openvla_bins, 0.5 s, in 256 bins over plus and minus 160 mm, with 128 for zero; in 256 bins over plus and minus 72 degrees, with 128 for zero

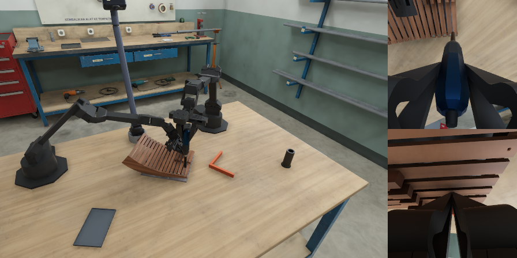R -45 121 1103, 54 76 37, 18 -53 83, 0. L -31 40 894, -11 92 37, 94 22 -25, 27. Camera 751, 4 -84 -54

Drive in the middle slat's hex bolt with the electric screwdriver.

128 128 128 128 128 128 0 103 135 128 125 135 133 67
